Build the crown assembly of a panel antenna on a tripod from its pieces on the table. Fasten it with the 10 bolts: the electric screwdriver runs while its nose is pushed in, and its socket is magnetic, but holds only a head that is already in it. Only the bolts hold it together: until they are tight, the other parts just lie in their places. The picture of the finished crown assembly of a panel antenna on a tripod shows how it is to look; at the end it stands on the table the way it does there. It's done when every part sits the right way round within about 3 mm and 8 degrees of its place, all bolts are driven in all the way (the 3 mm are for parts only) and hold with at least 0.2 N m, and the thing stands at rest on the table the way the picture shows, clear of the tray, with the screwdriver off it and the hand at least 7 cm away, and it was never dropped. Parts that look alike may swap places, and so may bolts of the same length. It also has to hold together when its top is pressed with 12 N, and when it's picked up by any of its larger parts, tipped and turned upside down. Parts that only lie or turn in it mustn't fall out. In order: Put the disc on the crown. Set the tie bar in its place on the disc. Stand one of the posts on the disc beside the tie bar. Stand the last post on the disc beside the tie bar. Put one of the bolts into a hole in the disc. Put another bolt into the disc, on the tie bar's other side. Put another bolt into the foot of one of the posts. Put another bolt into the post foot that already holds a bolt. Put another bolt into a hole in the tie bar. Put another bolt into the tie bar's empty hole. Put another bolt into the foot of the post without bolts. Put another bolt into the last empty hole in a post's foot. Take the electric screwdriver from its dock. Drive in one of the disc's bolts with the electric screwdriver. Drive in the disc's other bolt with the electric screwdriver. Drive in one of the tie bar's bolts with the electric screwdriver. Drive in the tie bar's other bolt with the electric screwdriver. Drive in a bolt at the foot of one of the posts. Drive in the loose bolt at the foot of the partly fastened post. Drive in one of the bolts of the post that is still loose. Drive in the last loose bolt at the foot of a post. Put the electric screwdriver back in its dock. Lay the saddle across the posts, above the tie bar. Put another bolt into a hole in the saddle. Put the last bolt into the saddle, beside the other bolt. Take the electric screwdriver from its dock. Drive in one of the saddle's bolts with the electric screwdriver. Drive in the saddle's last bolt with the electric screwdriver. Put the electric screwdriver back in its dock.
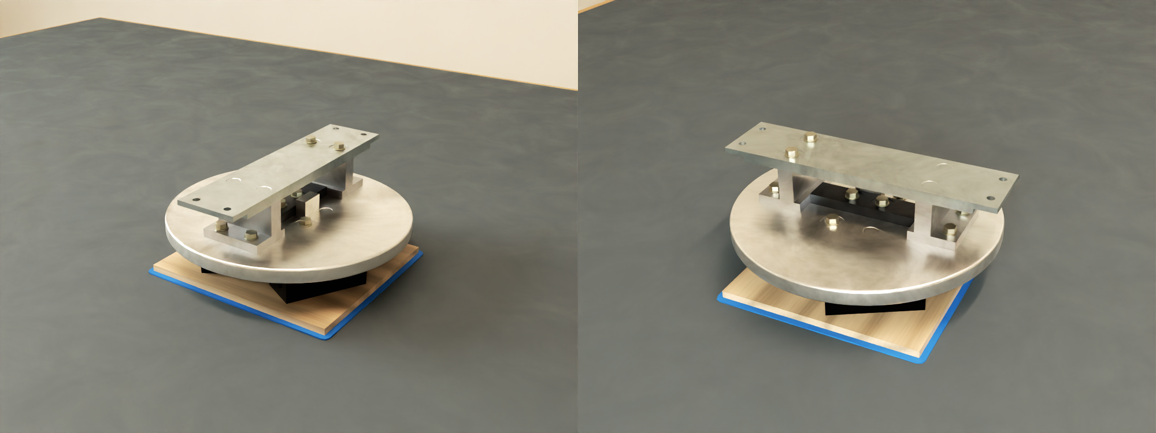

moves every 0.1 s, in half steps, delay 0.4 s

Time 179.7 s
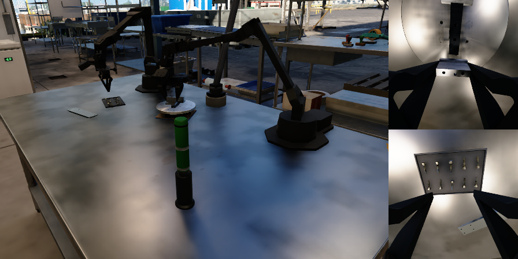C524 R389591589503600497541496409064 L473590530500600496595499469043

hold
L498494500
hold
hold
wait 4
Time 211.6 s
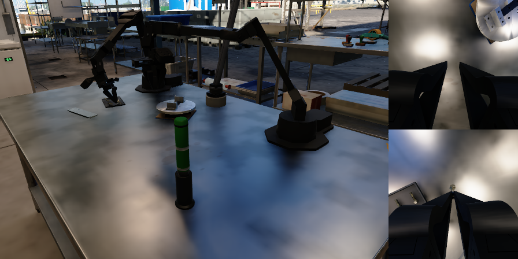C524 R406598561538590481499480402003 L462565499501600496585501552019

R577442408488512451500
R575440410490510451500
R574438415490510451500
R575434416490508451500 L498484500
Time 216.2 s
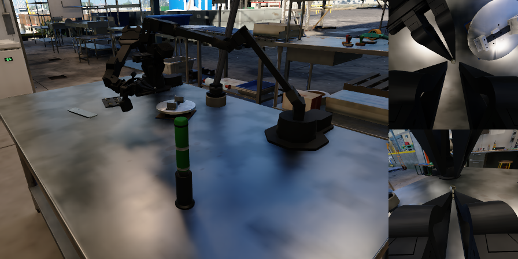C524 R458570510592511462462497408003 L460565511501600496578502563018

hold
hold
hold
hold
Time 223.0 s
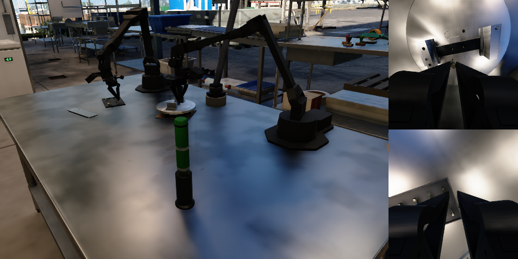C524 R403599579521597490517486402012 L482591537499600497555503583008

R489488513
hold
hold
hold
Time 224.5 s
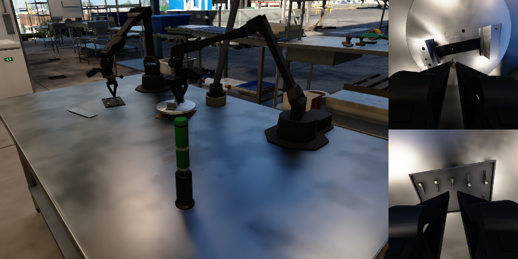C524 R395600593503600498533497405012 L482591537499600497555503583008

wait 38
R497498497497502503500 L496492501
R504512499496506501500 L494492499
R506524501498510500500 L494494499
R509530502 L494498499500500502500
R506530501500506500500 L494500499
R504526499 L496500499500500500500
R501518498 L496500499
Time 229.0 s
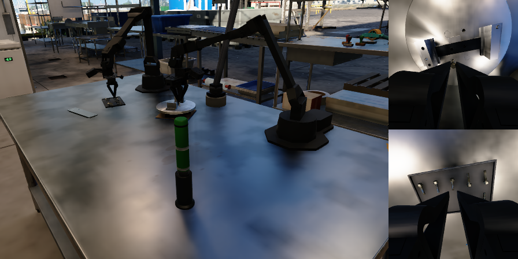C524 R395601593502600497531496405012 L482591537499600497555503583008

L496500499
hold
R500500498
hold
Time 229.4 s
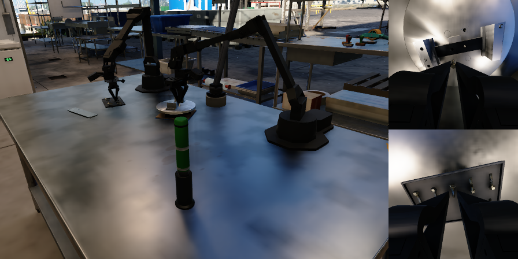C524 R396606593502600497528497404012 L482593537500600496555503583008

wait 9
L496494501
hold
hold
hold
hold
hold
hold
hold
hold
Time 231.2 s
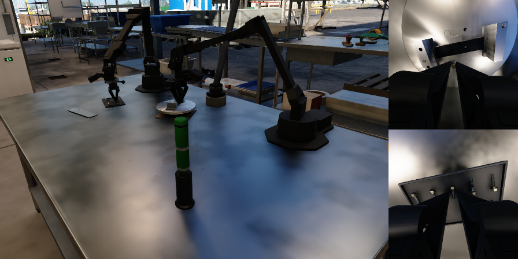C524 R396607593502600497528497404012 L482593537500600496555503583008

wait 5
R500500498498500500488
hold
hold
hold
L494492501
L493490504503500503500
L493488504
L493492504
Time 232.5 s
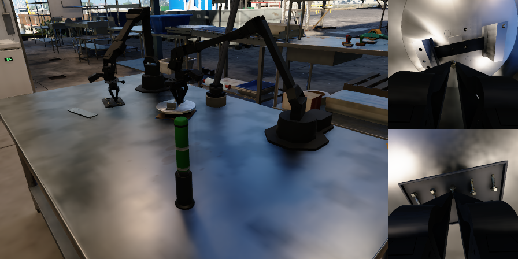C524 R396607593502600497528497404003 L482593537500600496555503583008

L493498504
L495502503500500502500
L494504501
L496502501
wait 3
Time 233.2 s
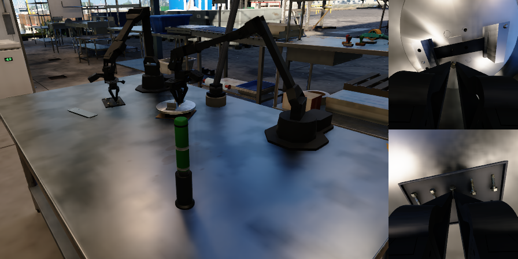C524 R396607593502600497528497404003 L482594537501600496555503583008

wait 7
L496492501500500502514
L496492501500500502505
hold
hold
R500496498 L494488501
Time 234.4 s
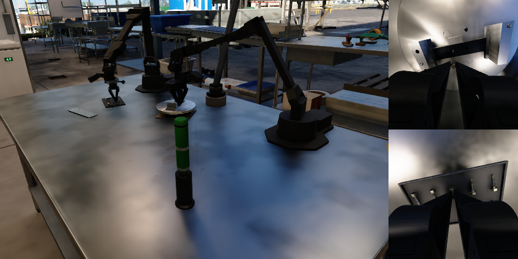C524 R396607593502600497528497404003 L482595537501600496555503583008

R497480495497500503500 L495466503503500505500
R495458487494500501500 L491440504506500509500
R503450470493506496500 L484416500507498511500
R514448447491512488500 L471396492507496511505
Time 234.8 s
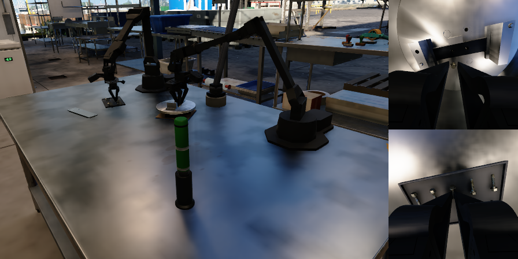C524 R396607593502600497528496404003 L482595537501600496555503583013

R531460425489518478500 L453398476506492509500
R544470407486522468500 L436412458503488505503
R554478397487524462500 L426416441503484503500
R557478392486526460500 L424422432500482502500
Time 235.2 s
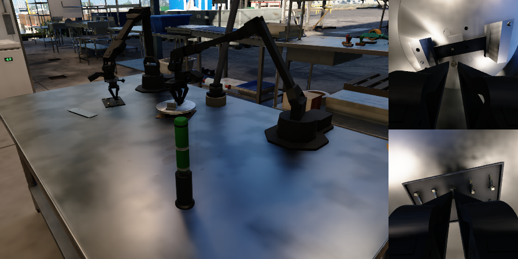C524 R397605593504600497527496404003 L482594537501600495555503583013

R560474389486524460500 L431418424501482504500
R562470389486522458500 L436416423503482503500
R562466389488520458500 L447420422503484503500
R562462391487520456500 L458426426503484503500
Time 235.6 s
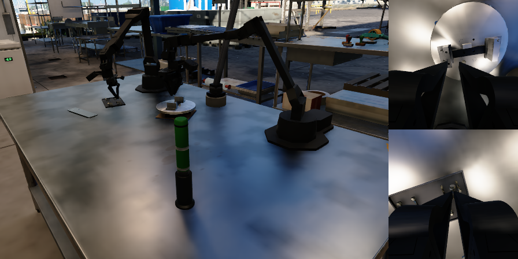C524 R403600581519598491514488402003 L474582532500600496551503586018

R565460392489518455500 L472438441501488504500
R567456392489518453500 L482450459501492506500
R567452394489516453500 L491464478
R568448396489514453500
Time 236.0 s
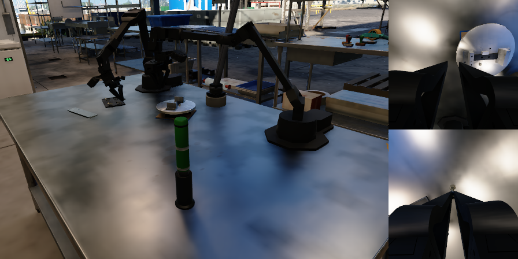C524 R413597565539590482497481402003 L464571519501600496542503591018

R567444400489512453500
R567440402488510451500
R566436406488508451500
R565434411488508451500
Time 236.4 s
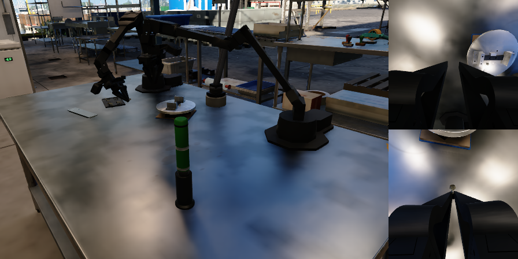C524 R423593549558577473482480404003 L460565511500600496536503593018

R562432415488506451500
R559430418490504451500
R556428423490502449500
R553428428488502449500
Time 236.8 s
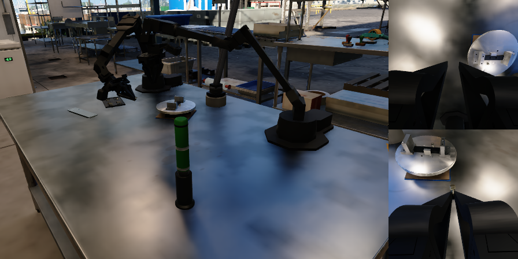C524 R434586534574558467471483406003 L460564510500600496536503593018

R559432435489500455500
R564440442489500462500
R563454452492500473500
R555470462
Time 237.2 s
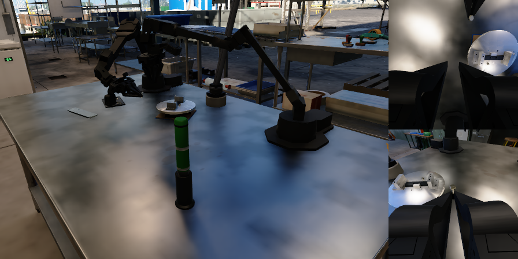C524 R444578521586535463464490407003 L460564510500600496536503593018

R535478475
R517480484495502497500
R504480489
hold
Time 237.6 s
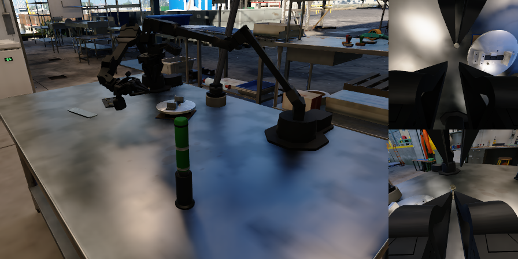C524 R453571512591514461462495408003 L460564510500600496536503593018

hold
hold
hold
hold
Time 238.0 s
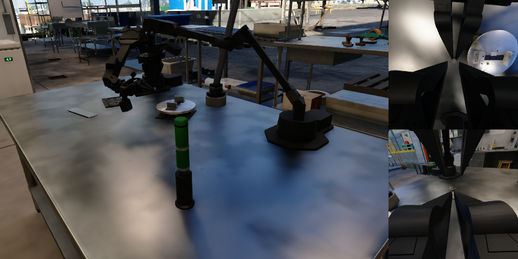C524 R458571510592512462462496408003 L460564510500600496536503593018

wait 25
L500478498501500506500
L500476500502500508500
L502482500
L502488500
L502486501
L502482501
L503476503
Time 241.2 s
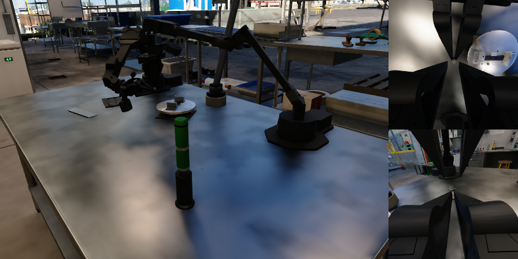C524 R458571510592512461462496408003 L460565510500600497536503593018

hold
hold
hold
hold
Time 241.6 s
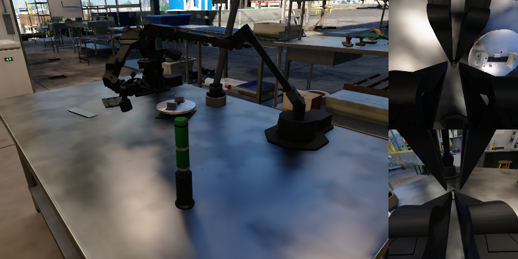C524 R458571510592512461462496408003 L460569510501600496536503593018

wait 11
L500460502504500509482
hold
hold
hold
hold
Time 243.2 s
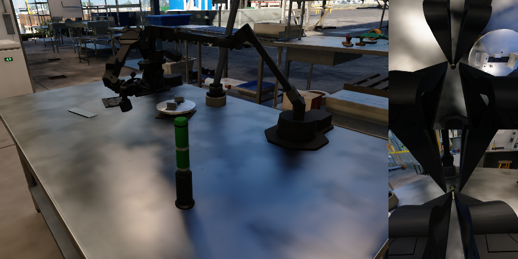C524 R458571510592512461462496408003 L460570510501600496536503593018

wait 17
R499482496496502499514
R499482496496502499513
hold
hold
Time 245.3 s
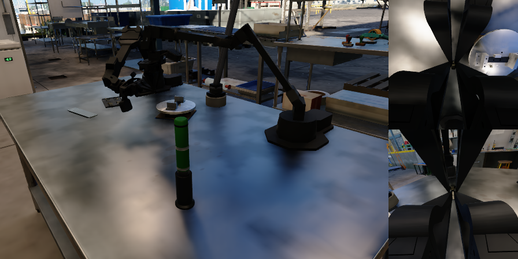C524 R458571510591512461462496408003 L460570510501600496536503593008

R492478502496500499500 L500460502502500508500
R480468509494500501500 L499460504501502506500
R458470522493500506500 L502464516501508504500
R437478536493500514500 L505480540501522504500
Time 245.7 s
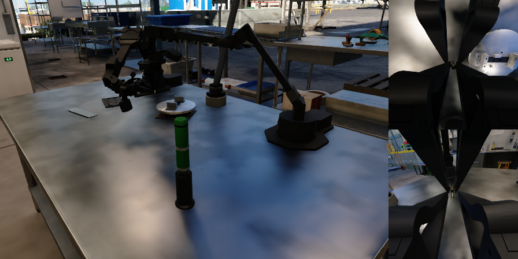C524 R458571510591511461461496408016 L460570510501600496536503593008

R422484545491502525503 L511494565501534504500
R424494551492502537500 L515490583502544510500
R431504557494502545496 L519490590505546511500
R439510562495500548500 L523500587504546509500
R440514568496498550500 L523502581504546509500
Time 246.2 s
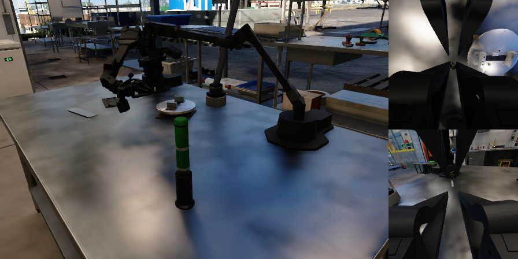C524 R454572512591514462462496408016 L461568512501600496539503592008

R437516571496498552500 L525504580504546509500
R434518575496496552500 L530504581504546509500
R431516580498496552500 L534502582504546509500
R430516585497494550503 L534514576503544505500
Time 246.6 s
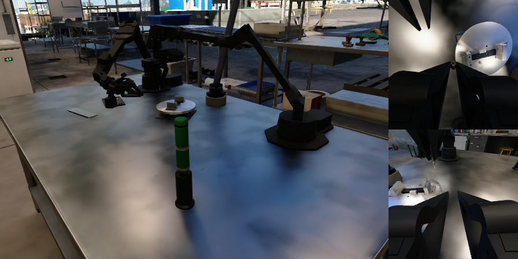C524 R442578521586533461463488408014 L464571525499600497561503579008

R428516587499492549500 L532534564500536502500
R429516589499488549497 L523546546500526498500
R429516591501488549500 L512552526
R430514595501486549500 L505550511498506499500
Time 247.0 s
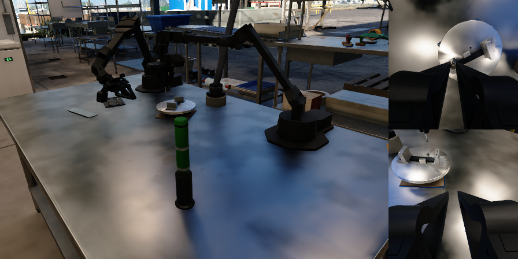C524 R432585533575555464470480407014 L468578537497600498580504560008

R430510597501484549500 L500538502500502500500
R431508599501482549500 L499524502
R433506600503482547500 L499512502
R434506602505480546500
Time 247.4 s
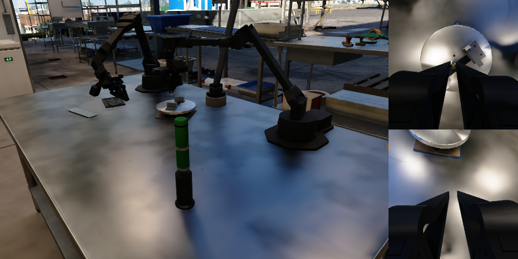C524 R421591548560574470482476405012 L473585546498600498589503545008

R436506604507478546500
R437502605507476546500
R441500605506476544500
R442498604508474541500
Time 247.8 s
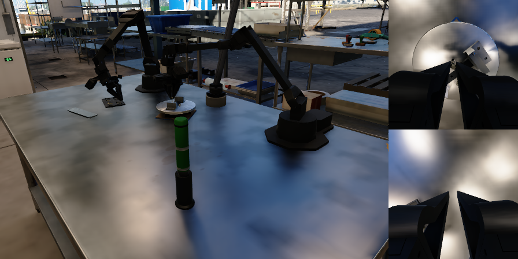C524 R410596564542588478498476403012 L473591546499600497589502545008

R445496599509474539500
R455494587508476535500
R464492566507482529500
R475492543503486520500
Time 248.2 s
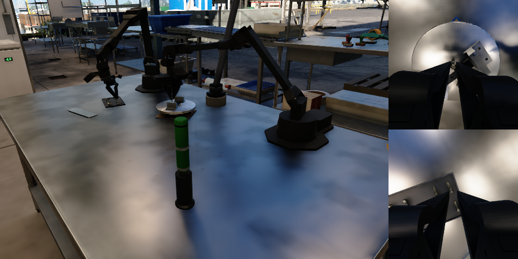C524 R401599581523596487516483403012 L473592546499600497589502545008

hold
R492490508
hold
R496488499497500505500
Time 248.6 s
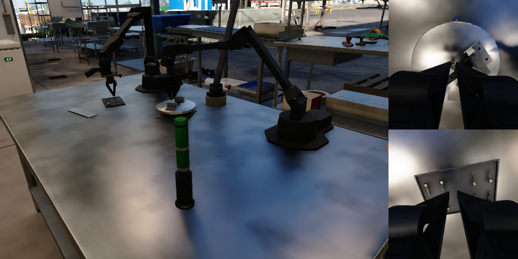C524 R393600596506600495531494405012 L473592546499600497589502545008

hold
hold
hold
hold
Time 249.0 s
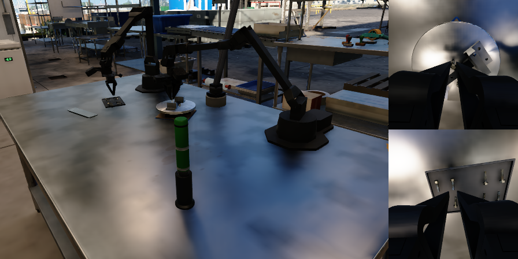C524 R392600599503600497534496406012 L473592546499600497589502545008

hold
hold
hold
hold
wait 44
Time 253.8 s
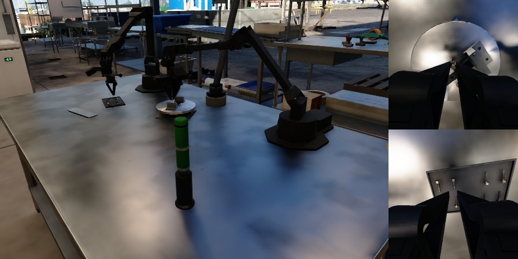C524 R392600600502600497534497406012 L473592546499600497589502545008

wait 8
R499498496497502503500 L497486503
R503512497499504502500 L492482502503500505500
R506524499498504500500 L490484502
R508530500 L492488502503500503500
R506530499500502500500 L492492500
R503526497 L494496499
R501518498 L494498501500500502500
L496500501
